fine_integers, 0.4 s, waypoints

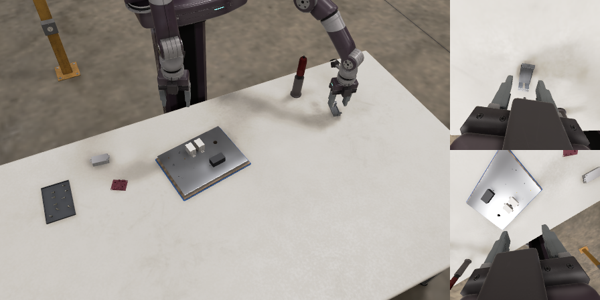R 442 -215 248, 0 0 -100, -44 -90 0, 69. L 523 435 49, -1 1 -100, -28 -96 -1, 51. Base. Camera 1346 -468 1193, -55 27 -79, 42 91 2
44200,-21548,24788,30578,-7017,-35,6879,52348,43526,4943,-30998,4480,145,5054,0,0,0

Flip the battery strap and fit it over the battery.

44151,-21528,24730,30572,-7046,-39,6879,52365,43423,4233,-30987,4468,80,5054,2,1,0
